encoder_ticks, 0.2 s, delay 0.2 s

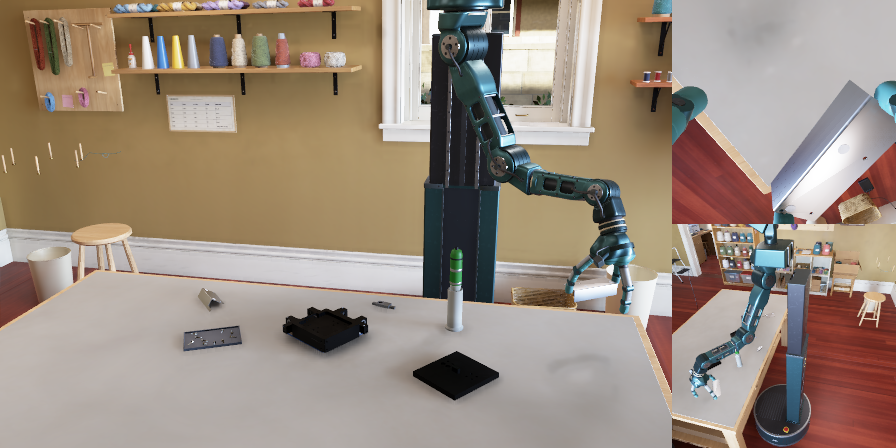R joints -55 23 68 -13 -61 -154, 353 377 908, -12 -6 -99, -83 -54 14, 135, tips 0 -70 155, 68 39 153, -68 39 153. Torso joints 843. Base. Camera 1878 131 1548, -92 -25 -30, -26 97 -3
1417,2309,2823,1903,1353,292,135,0,-70,155,68,39,153,-68,39,153,843,0,0,2048

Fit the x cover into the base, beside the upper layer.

1441,2282,2899,1826,1251,457,120,0,-70,155,56,32,157,-55,32,156,843,0,0,2048
